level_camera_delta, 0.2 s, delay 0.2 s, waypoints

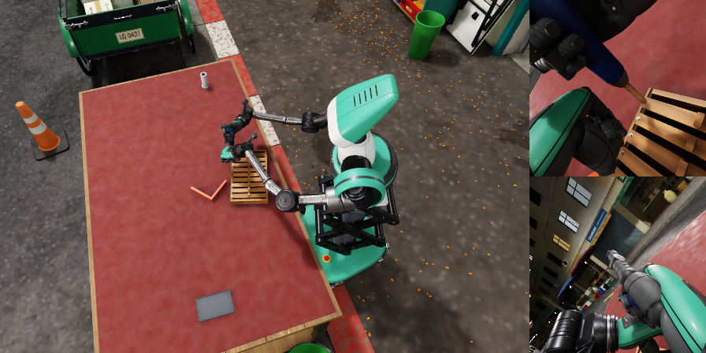R -177 1355 1136, 19 -9 -98, -98 -10 -18, 0, tips 67 95 80, 22 43 80, 5 37 75, -12 34 69, -28 42 73. L -192 1516 1132, 0 100 0, 83 0 -56, 0, tips 21 -44 80, 17 -47 124, 6 -43 74, -9 -40 66, -23 -39 60. Base. Camera 1579, -1 83 56, 100 2 0

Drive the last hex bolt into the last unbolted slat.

R500504499499500498501t498502500i500500496m500502494r500502496l500500499 L499500500500500500500t499500501i499498501m500500500r500500500l500500500 B500500500
